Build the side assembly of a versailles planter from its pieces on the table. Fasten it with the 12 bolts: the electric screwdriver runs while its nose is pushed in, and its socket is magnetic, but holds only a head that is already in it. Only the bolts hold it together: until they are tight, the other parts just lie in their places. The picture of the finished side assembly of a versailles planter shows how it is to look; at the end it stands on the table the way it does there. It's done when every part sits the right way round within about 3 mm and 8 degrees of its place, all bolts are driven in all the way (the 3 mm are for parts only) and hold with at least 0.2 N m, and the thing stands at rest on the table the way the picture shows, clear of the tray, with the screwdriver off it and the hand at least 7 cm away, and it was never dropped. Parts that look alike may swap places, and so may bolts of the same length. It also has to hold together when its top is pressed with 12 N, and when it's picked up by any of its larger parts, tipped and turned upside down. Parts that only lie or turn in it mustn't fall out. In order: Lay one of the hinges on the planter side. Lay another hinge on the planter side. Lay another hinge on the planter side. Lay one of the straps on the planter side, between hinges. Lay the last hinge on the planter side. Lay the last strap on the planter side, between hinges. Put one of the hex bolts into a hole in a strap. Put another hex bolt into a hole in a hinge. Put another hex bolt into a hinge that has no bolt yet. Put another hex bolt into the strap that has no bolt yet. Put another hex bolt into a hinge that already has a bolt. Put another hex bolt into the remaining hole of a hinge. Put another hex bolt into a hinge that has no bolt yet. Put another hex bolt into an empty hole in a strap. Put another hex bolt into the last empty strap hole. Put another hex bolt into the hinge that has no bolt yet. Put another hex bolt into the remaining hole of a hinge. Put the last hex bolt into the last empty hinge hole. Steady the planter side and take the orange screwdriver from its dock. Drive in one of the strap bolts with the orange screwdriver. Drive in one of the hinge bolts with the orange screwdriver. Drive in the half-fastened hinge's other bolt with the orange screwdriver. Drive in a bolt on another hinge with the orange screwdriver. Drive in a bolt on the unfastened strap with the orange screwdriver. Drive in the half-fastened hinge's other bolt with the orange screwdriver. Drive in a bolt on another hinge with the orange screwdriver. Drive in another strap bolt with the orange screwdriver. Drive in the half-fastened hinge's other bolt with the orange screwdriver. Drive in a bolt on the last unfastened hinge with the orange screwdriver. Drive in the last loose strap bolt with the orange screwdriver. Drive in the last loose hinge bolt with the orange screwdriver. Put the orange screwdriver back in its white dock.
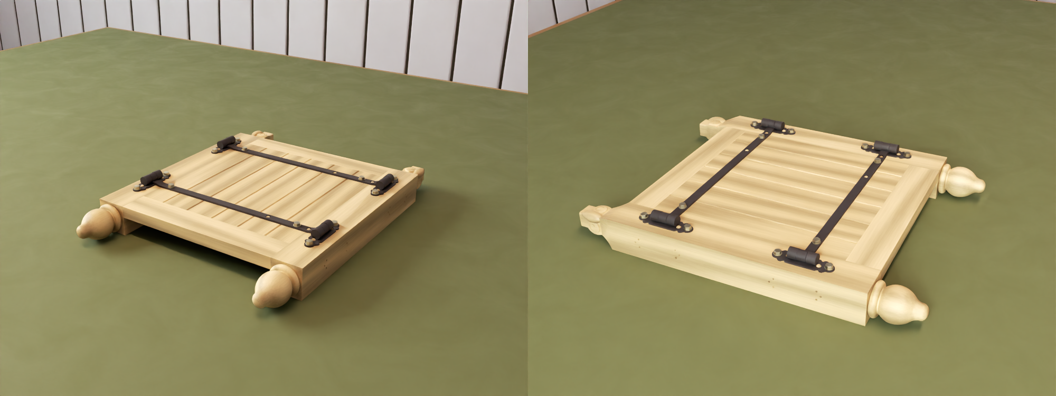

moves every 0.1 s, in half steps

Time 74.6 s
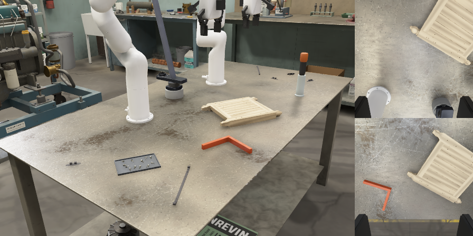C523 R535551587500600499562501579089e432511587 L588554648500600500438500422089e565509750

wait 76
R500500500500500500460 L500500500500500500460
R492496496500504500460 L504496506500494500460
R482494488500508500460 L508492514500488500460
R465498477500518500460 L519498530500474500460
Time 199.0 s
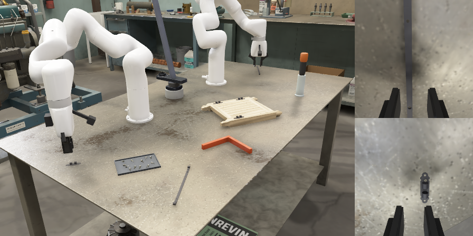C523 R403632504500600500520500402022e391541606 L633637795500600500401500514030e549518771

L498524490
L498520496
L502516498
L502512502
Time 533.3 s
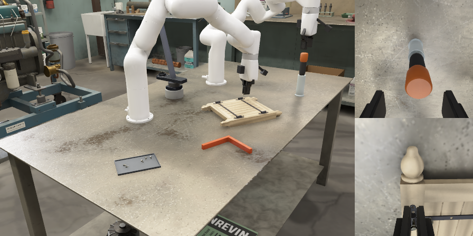C523 R584631637492599492536495407006e500522607 L662583665500600500437500423062e613539757

R504510502
R502510502
R500512502
R500510500
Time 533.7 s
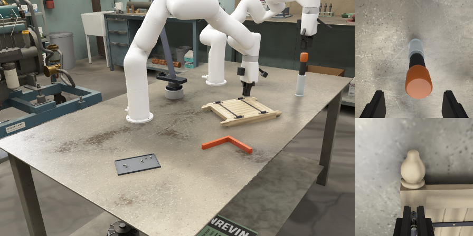C523 R584634638492599492536495407006e501523607 L662583665500600500437500423062e613539757

R502506500
R500506498
hold
R502502500
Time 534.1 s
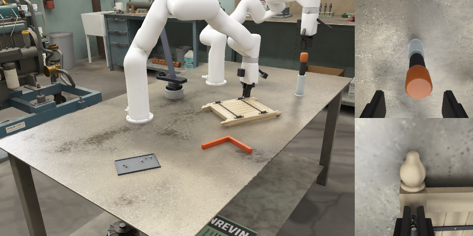C523 R584635638492599492536495407006e502524607 L662583665500600500437500423062e613539757

hold
R500502500
hold
R498502500
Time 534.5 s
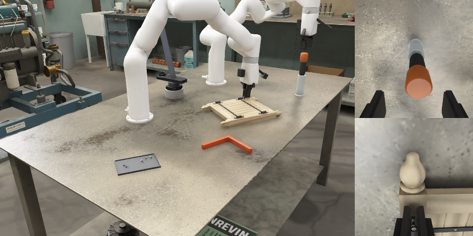C523 R584635638492599492536495407006e502524607 L662583665500600500437500423062e613539757

hold
R500502500
hold
R500504500
R500504500
R500506500
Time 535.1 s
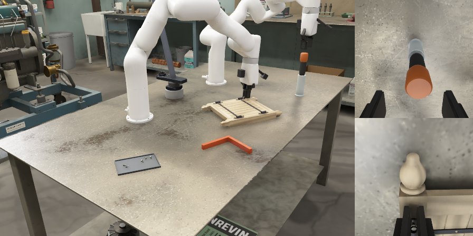C523 R584636638492599492536495407006e502524607 L662583665500600500437500423062e613539757

R500506500
hold
R500506500
hold
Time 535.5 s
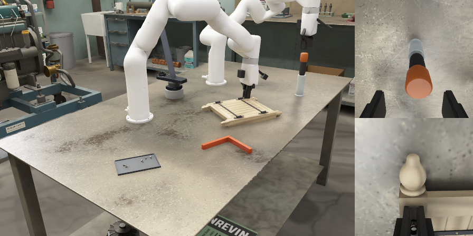C523 R585636638492599492536495407006e503524607 L662583665500600500437500423062e613539757

R500500500
hold
hold
hold
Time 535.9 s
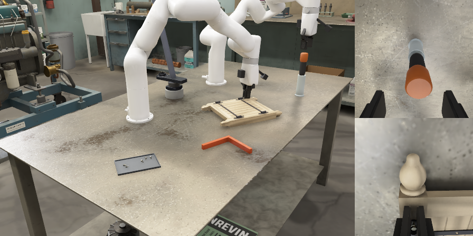C523 R585636638492599492536495407006e503524607 L662583665500600500437500423062e613539757

hold
hold
hold
hold
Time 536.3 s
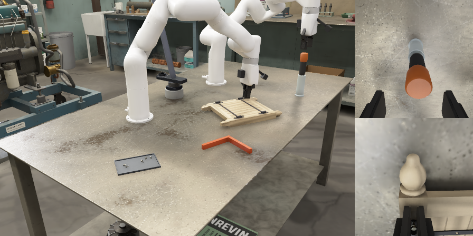C523 R585636638492599492536495407006e503524607 L662583665500600500437500423062e613539757

hold
hold
hold
hold
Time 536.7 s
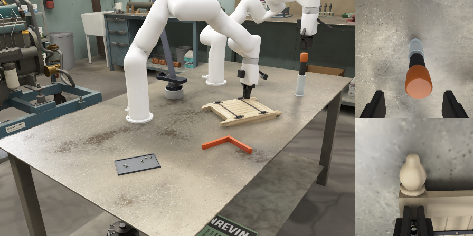C523 R585636638492599492536495407006e503524607 L662583665500600500437500423062e613539757

hold
hold
hold
hold
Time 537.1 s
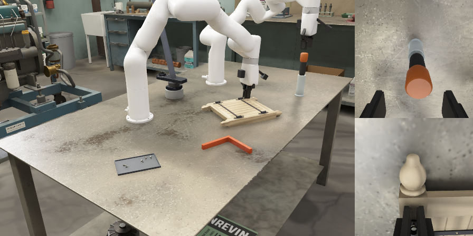C523 R585636638492599492536495407006e503524607 L662583665500600500437500423062e613539757

hold
hold
hold
hold
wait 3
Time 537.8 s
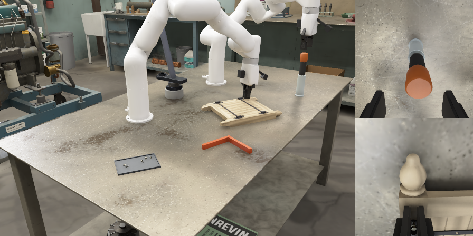C523 R585636638492599492536495407006e503524607 L662583665500600500437500423062e613539757

hold
hold
hold
hold
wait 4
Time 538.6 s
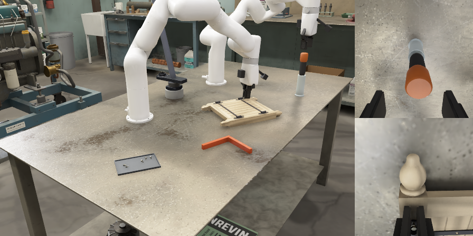C523 R585636638492599492536495407006e503524607 L662583665500600500437500423062e613539757

hold
hold
hold
hold
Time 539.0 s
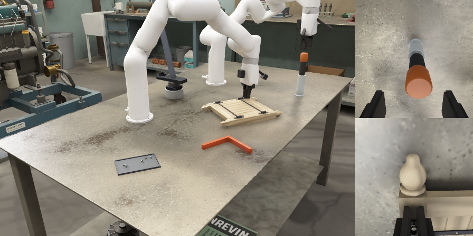C523 R585636638492599492536495407006e503524607 L662583665500600500437500423062e613539757

hold
hold
hold
hold
hold
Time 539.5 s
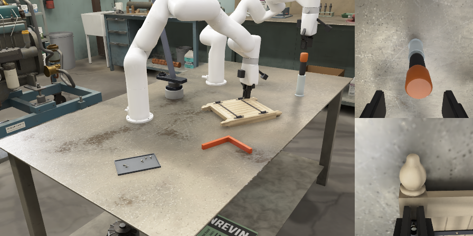C523 R585636638492599492536495407006e503524607 L662583665500600500437500423062e613539757

hold
hold
hold
hold
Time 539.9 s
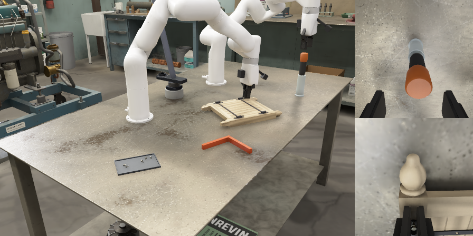C523 R585636638492599492536495407006e503524607 L662583665500600500437500423062e613539757

hold
hold
hold
hold
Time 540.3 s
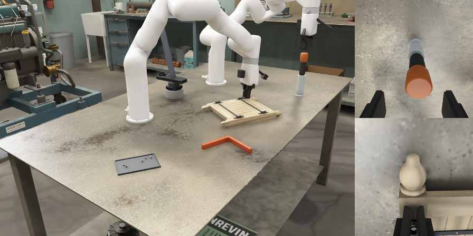C523 R585636638492599492536495407006e503524607 L662583665500600500437500423062e613539757

hold
hold
hold
hold
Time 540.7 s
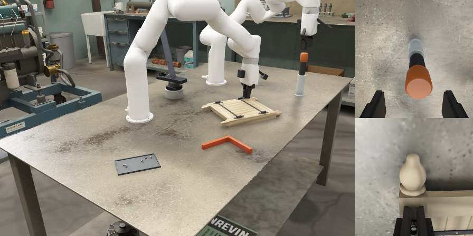C523 R585636638492599492536495407006e503524607 L662583665500600500437500423062e613539757

hold
hold
hold
hold
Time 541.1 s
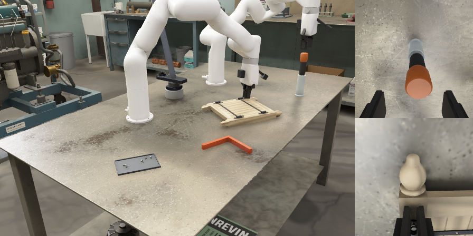C523 R585636638492599492536495407006e503524607 L662583665500600500437500423062e613539757

hold
hold
hold
hold
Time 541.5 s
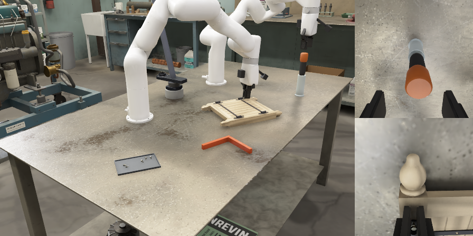C523 R585636638492599492536495407006e503524607 L662583665500600500437500423062e613539757

hold
hold
hold
hold
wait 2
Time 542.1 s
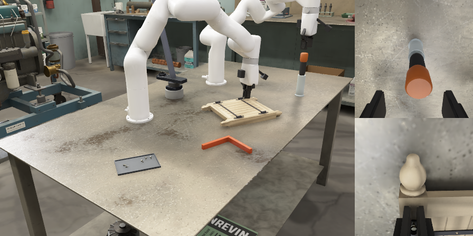C523 R585636638492599492536495407006e503524607 L662583665500600500437500423062e613539757

hold
R500500500500500500508
hold
hold
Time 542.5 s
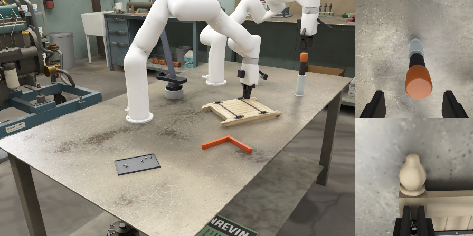C523 R585636638492599492536495407010e503524607 L662583665500600500437500423062e613539757

hold
hold
hold
R500494500
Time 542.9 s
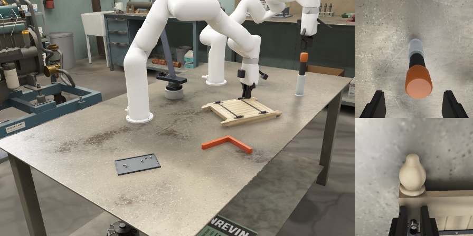C523 R585636638492599492536495407014e503524607 L662583665500600500437500423062e613539757

R500482500
R500466488502500496500
R495454466504498488500
R490454436508496482500
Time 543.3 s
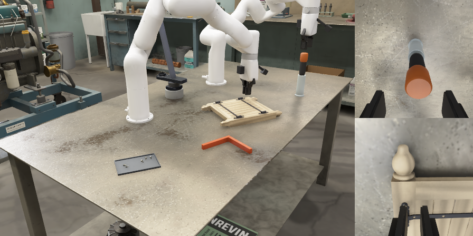C523 R584629633498600494537495407014e498520606 L662583665500600500437500423062e613539757

R484462414511494476500
R479472398513494472506
R475480397515492470500
R473486395517490470500
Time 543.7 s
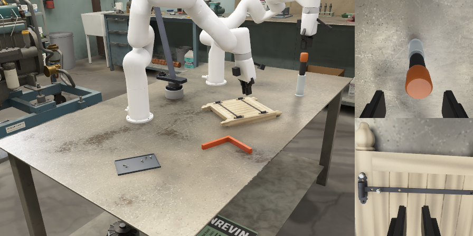C523 R580623615516599503541496409017e481511600 L662583665500600500437500423062e613539757

R471490395517492472500
R467492399515492472500
R464494407513492474500
R458498409513492476500
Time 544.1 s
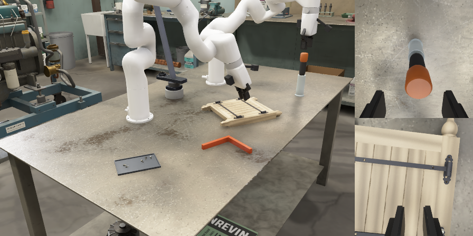C523 R573621592536592517546498411020e470508599 L662583665500600500437500423062e613539757

R456494407513492474500
R454494403515492474500
R452494403515492474500
R448498403515490476500
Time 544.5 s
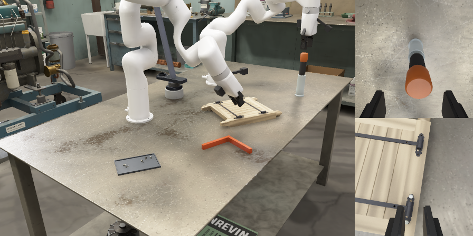C523 R564620574549583527550498414020e464507598 L662583665500600500437500423062e613539757

R442498407515490478500
R438500408515490478500
R436504412515490478500
R434508412516490480500
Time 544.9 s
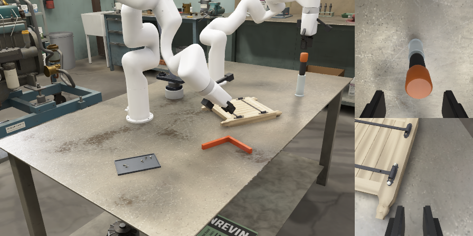C523 R550621553561568540556498417020e464507592 L662583665500600500437500423062e613539757

R428510414516490482500
R426506416516490484500
R422508422514490486500
R420508424514488486500
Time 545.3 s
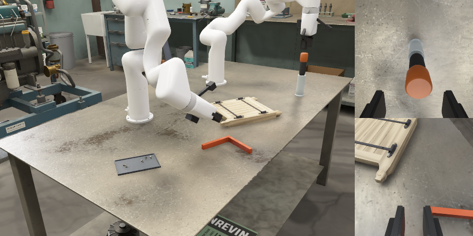C523 R534622536565556550562499421020e467511578 L662583665500600500437500423062e613539757

R414510424514488488500
R412508428512490490500
R410510432510490490500
R406510434508490492500
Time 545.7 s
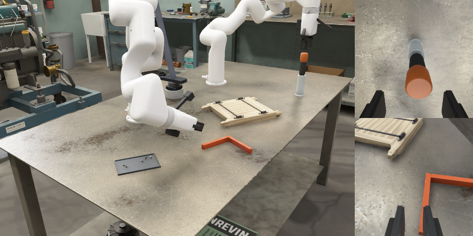C523 R516624521566547559567499426020e468519562 L662583665500600500437500423062e613539757

R404512436508490494500
R404512438506492496500
R407516444504492498500
R409514448502492500500e481548448
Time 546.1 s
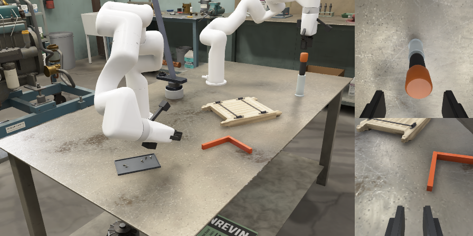C523 R498626510564544563571500429020e463528549 L662583665500600500437500423062e613539757

R405516450502492500500
R405516450500492500500
R401518452500492500500
R403520456500492500500
